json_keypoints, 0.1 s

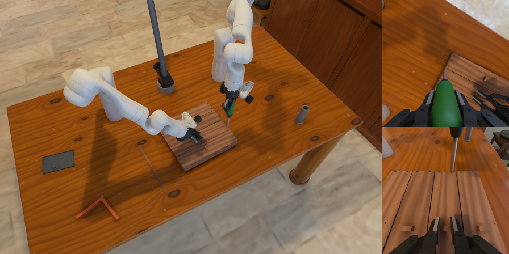R 429 -17 846, -4 64 -77, 100 6 0, 20. L 438 143 982, 1 1 -100, 50 -86 -1, 37. Camera 1078 -391 1966, -51 27 -82, 45 89 1
{"right": {"points": [433.7, -93.9, 937.8, 409.2, -18.2, 845.8, 448.8, -15.7, 845.9]}, "left": {"points": [436.2, 140.8, 1102.3, 451.9, 118.0, 982.1, 423.2, 167.2, 982.5]}}

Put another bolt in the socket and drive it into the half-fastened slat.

{"right": {"points": [433.4, -93.8, 938.0, 409.0, -18.1, 846.0, 448.7, -15.6, 846.0]}, "left": {"points": [435.3, 141.1, 1097.9, 441.6, 134.9, 977.8, 431.5, 152.1, 978.0]}}
